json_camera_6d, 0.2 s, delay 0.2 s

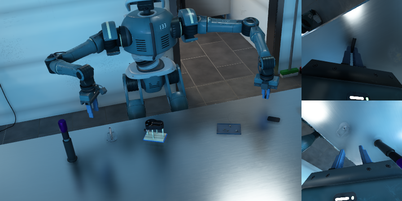R -266 53 1744, 10 84 54, -30 54 -79, 44. L 584 -23 1899, 16 74 65, 89 18 -43, 9. Base. Camera 1130, -10 -84 -54
{"right": {"position": [-0.266, 0.053, 1.744], "rotation": [0.950, 0.079, -0.304, -0.297, 0.539, -0.788], "gripper": 0.044}, "left": {"position": [0.584, -0.023, 1.899], "rotation": [0.434, -0.646, 0.628, 0.886, 0.180, -0.426], "gripper": 0.009}, "base": [0.000, 0.000, 0.000]}

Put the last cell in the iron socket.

{"right": {"position": [-0.266, 0.052, 1.744], "rotation": [0.949, 0.078, -0.304, -0.297, 0.539, -0.788], "gripper": 0.044}, "left": {"position": [0.512, -0.024, 1.871], "rotation": [0.849, -0.438, 0.297, 0.503, 0.494, -0.709], "gripper": 0.000}, "base": [0.000, 0.000, 0.000]}
